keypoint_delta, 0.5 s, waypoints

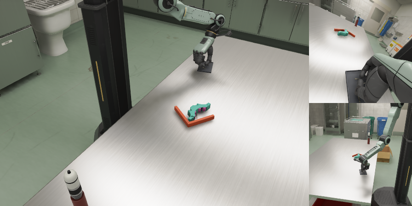R 274 770 1287, 8 98 -17, -80 -4 -60, 0, tips 23 43 128, 24 70 131, 8 52 90, -13 48 80. Base. Camera 1542, -1 63 78, 100 1 0

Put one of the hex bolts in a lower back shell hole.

R499508492503500503503501503t500500500i500500500m500501499r500500500 B500500500
